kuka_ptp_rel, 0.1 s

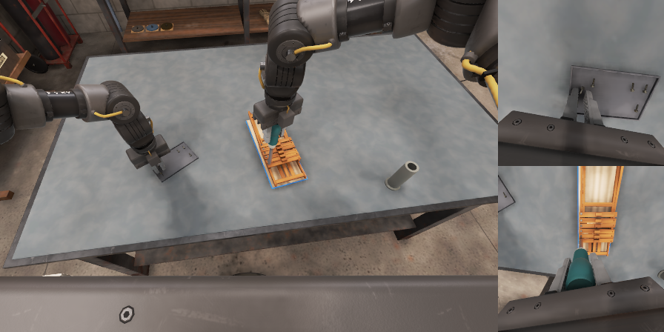R joints 104 7 -116 93 -65 12 -34, 526 -69 193, 2 1 -100, 50 -87 0, 35. L joints 80 34 -113 84 -60 -6 -5, 530 302 15, 0 0 -100, 57 -82 0, 12. Torso joints 763. Base. Head 0 58. Camera 119 -1 684, 53 0 -85, 0 -100 0

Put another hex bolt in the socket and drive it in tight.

R: PTP_REL {A1 -0.05, A2 -0.11, A3 0.06, A4 0.03, A5 -0.03, A6 -0.06, A7 0.14}
R: GRIP(0.0)
L: GRIP(12.0)
